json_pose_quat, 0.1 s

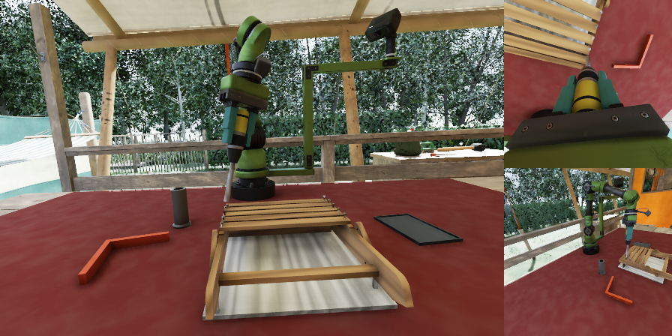R 361 -14 225, 11 -21 -97, 53 -81 24, 34. Camera 864 39 243, -99 -4 -16, -4 100 -5
{"arm": {"position": [0.361, -0.014, 0.225], "rotation": [0.118, 0.952, 0.282, 0.023], "gripper": 0.034}}

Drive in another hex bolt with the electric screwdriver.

{"arm": {"position": [0.382, -0.034, 0.230], "rotation": [0.041, 0.958, 0.285, 0.002], "gripper": 0.024}}
